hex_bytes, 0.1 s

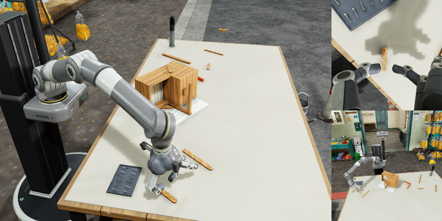R 1 800 741, 7 99 9, 70 -11 71, 27, tips 0 -27 158, 30 122 159, 0 24 160, -30 122 159. Base. Camera 855, 0 55 84, 100 0 0

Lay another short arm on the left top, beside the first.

7F87EB7FE800800800D31800800800800800800800800800800800800800800800
